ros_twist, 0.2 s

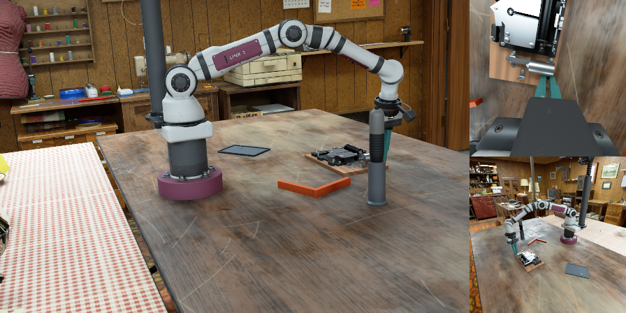R 522 -85 30, -1 20 -98, 99 11 1, 6. Camera -315 -1402 450, 29 92 -25, 95 -32 -7

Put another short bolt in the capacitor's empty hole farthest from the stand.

twist: {linear: {x: 0.000, y: 0.000, z: -0.011}, angular: {x: 0.00, y: 0.00, z: 0.00}}
gripper: {position: 0.006}
